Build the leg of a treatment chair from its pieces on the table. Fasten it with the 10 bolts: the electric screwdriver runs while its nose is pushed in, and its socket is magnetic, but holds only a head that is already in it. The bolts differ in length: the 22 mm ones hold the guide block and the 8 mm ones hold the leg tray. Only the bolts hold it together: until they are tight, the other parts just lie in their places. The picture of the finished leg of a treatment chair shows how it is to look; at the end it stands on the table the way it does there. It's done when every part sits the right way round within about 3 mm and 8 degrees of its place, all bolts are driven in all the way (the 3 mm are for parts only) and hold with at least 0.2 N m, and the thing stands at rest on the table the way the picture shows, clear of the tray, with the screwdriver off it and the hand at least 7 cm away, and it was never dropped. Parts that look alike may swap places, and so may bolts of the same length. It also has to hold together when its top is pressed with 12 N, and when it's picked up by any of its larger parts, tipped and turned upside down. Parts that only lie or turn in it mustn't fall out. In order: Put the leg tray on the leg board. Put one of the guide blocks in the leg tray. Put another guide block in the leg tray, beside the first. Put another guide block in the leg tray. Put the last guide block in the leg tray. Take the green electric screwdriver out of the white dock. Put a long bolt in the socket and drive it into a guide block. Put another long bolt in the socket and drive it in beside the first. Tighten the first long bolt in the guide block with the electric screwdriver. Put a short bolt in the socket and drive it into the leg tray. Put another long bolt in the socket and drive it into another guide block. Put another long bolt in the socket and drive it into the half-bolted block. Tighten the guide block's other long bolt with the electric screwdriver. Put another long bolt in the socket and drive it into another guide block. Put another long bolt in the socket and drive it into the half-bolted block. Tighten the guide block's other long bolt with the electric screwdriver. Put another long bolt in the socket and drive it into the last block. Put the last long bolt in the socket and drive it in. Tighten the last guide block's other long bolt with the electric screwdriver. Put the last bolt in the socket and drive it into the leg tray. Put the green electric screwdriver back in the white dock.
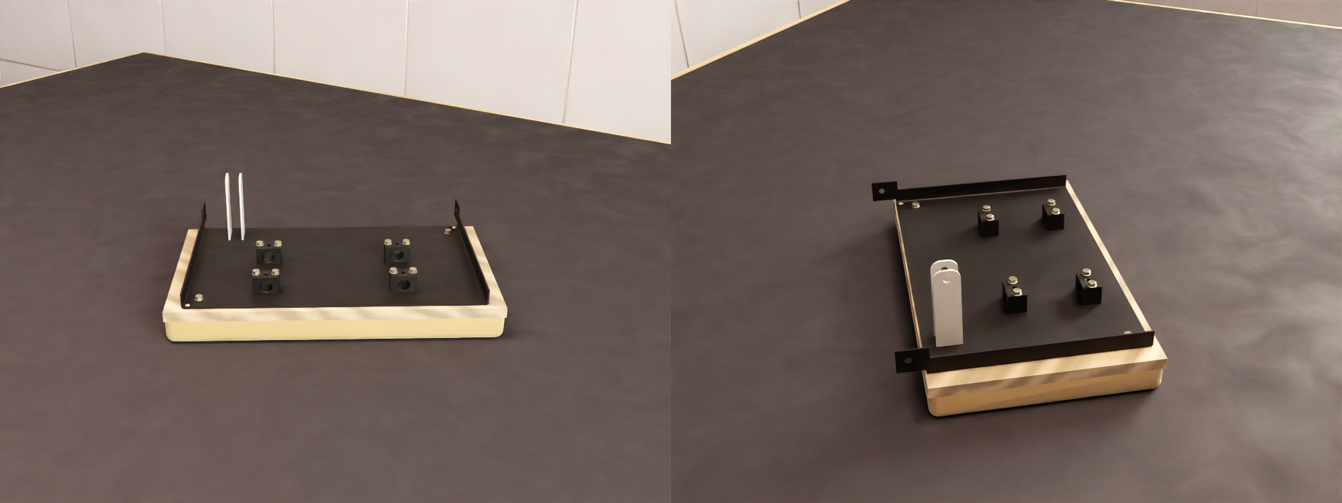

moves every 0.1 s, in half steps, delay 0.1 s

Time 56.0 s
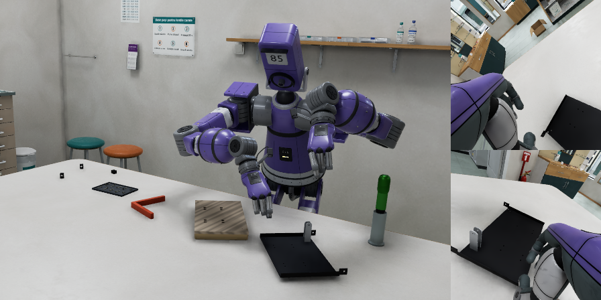C513 R538627563526596505516501401012t517528606i517566608m506544574r490540566e473589641 L566586526518598497520500598020t517479607i517430608m506457575r490460566e622561590

R508538499 L511594435496466489500t499500500i500501500
R502518500 L512600441496470490500t499499498i501507497m500500498r500500498
L512608449498474490500t500491496i502514494m500500497r500500497
R500502500 L511608458499480492500t502486494i503516493m500500497r500500497
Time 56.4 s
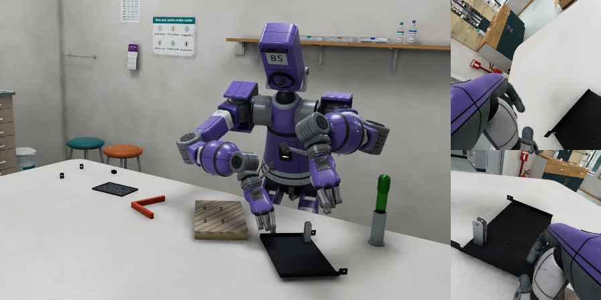C513 R540634562528596505515500401012t517528606i517566608m506544574r490540566e474592642 L568605514526597501497500600012t516474606i518436606m506457573r490460565e610568588

L506614466499484494500t502489496i502509497m500500497r500500497
L504602477497490496500t500506503i498490505m500500502r500500503
L504590489498494498500m500500502
L503568495m500500502
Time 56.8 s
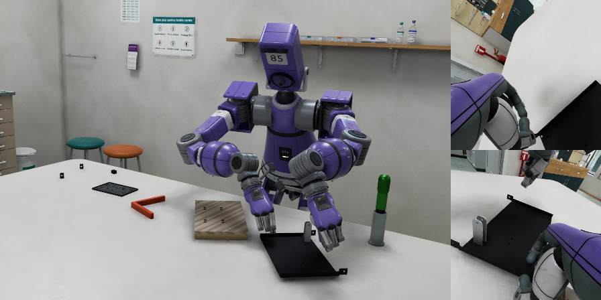C513 R540634562528596505515500401012t517528606i517566608m506544574r490540566e474592642 L570626508529596504486500599003t518467604i519441605m506457572r490460564e599576590

L504542497m500499502
L500518498
L500506500
hold
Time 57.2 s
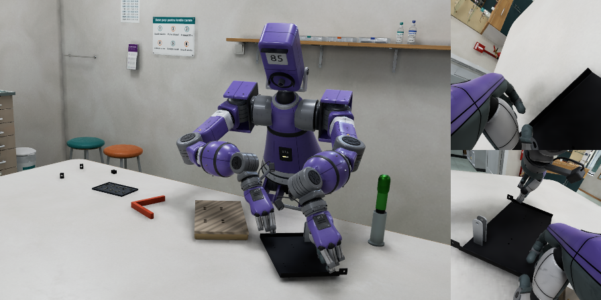C513 R540634562528596505515500401012t517528606i517566608m506544574r490540566e474592642 L570634507529596504486500599011t517472606i518435607m506456574r490460566e598579590

hold
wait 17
R500502500 L500502500
R502508500 L502508500e500496498
R504516501500500498500 L506516499
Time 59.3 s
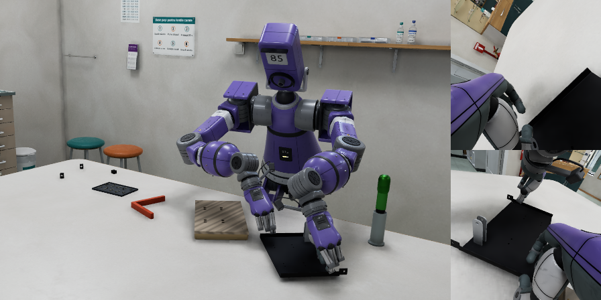C513 R540635562528596505515500401012t517528606i517566608m506544574r490540566e474592642 L570634507529596504486501599011t517472606i518435607m506456574r490460566e598579590

R504522501 L508522499
R504524501 L506526501
R504520501 L504522501
R504514501 L504514501
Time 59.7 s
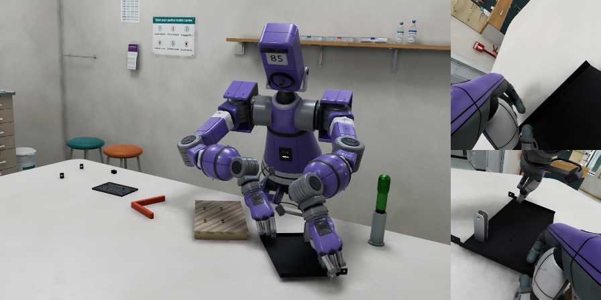C513 R541639562529596505515500401012t517528606i517566608m506544574r490540566e475595643 L572639507529596504486501599011t517472606i518435607m506456574r490460566e598581591

R502508502 L504506499
Rt500503500i500497499 Lt500498500i500502500
Rt500505500i501495500 L500504500502500500500t500495500i500504500
R500504500 Li500505500
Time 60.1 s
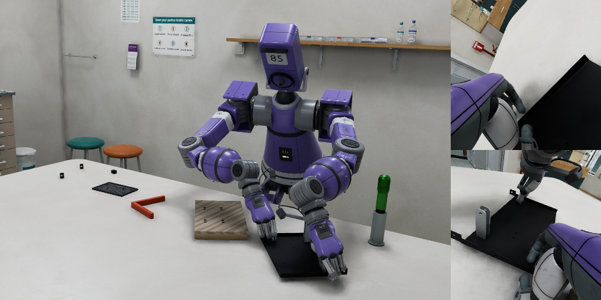C513 R541640563529596504515500401010t518529606i518565608m506544574r490540566e475596643 L572640507529596504486501599010t517471606i518436607m506456574r490460566e598581591

Ri501495500 Li501505501
Ri500495500 Lt501498501i501505500
Rt500501500 Lt501498501i501505500
Rt500502500i500496500 Lt501498501i501505500
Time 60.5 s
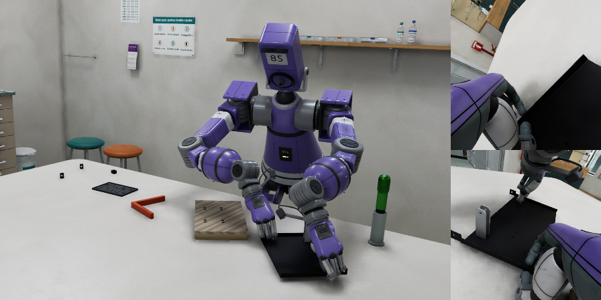C513 R541640563529596504515500401003t517533606i518559607m506544574r490540566e475596643 L572640507529596504486500599003t517467606i519442608m506456574r490460566e598581591

Rt500503500i500496500 Lt500497501i500505500
Rt500503500i500496501 Lt500497501i500505500
Rt500503500i500496501 Lt501497501i500501500
Rt500503500i500496500 Lt501497500i500500499
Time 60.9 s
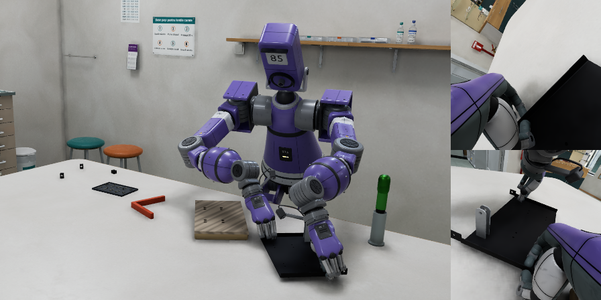C513 R541640563529596504515500401000t518536606i519555608m506544574r490540566e475596643 L572640507529596504486500599000t517464606i519447609m506456574r490460566e598581591

Rt500503500 Lt501497500
Rt500504500i500499500 Lt501499499i501505498m500500499
Rt500500499 Lt502492496i502511494m500500497r500500497
Rt501503498i501496498m500500499r500500499 Lt503486491i504516489
Rt501503497i501495497m500500497r500501498 Lt502486491i503516488m500500497r500500497
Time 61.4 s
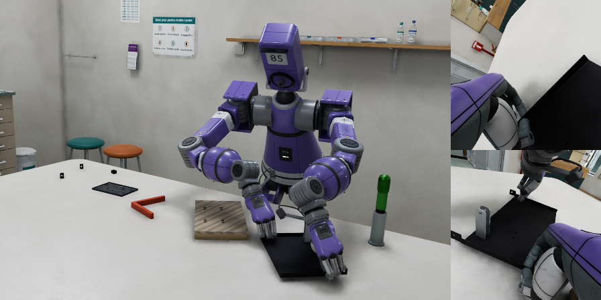C513 R541640563529596504515500401000t517539606i519553608m506544574r490540566e475596643 L572640507529596504486500599000t518461605i520448608m506456572r490459564e598581591

Rt501505497r500500497 Li503517488m500500497r500500497
Rm500500497r500500497 Lm500500497
Ri501495498r500500498 Lt503486491m500500497r500500497
Rt500505498m500500498r500501498 Lm500500497r500499497
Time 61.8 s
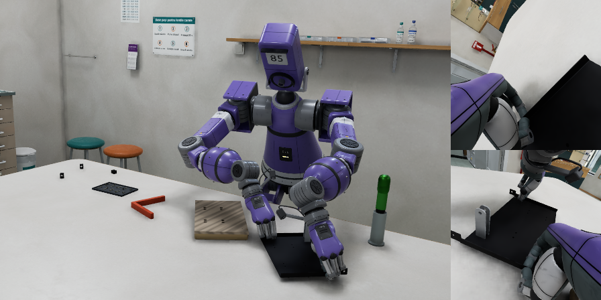C513 R541640562529596504515500401000t518539606i519552607m506544570r490540562e475596643 L572640507529596504486500599000t517461605i519448608m506456568r490459560e598581591

Rt500506497i501494497 Lm500500497
Rm500500499 Lm500500497r500499497
R500500502t501507496i501493496m500500499r500500499 L500500502m500500497
R500494502m500500499 L500494500r500499498
